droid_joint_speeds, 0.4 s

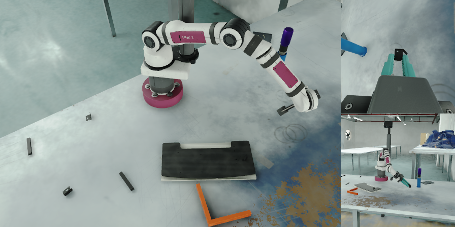R joints -69 66 63 34 79 -99, 12 554 81, -72 27 -64, 67 51 -54, 16. Camera 812 264 857, -63 -18 -76, -21 98 -6

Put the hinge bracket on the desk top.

[0.21, -0.13, 0.52, 0.67, -0.12, 0.70, 0.87]
